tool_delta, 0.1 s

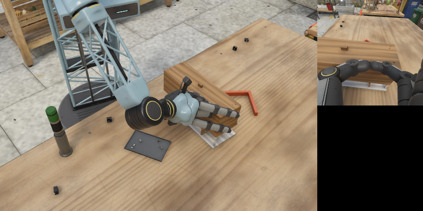R 157 704 725, 71 40 58, 64 -2 -77, 0, tips 0 -13 158, 30 121 160, 0 9 160, -30 119 162. Base. Camera 1638, 0 71 71, 100 0 0

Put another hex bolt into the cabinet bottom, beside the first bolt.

R504500498t500501499i500497503m500498498r500496503 B500500500
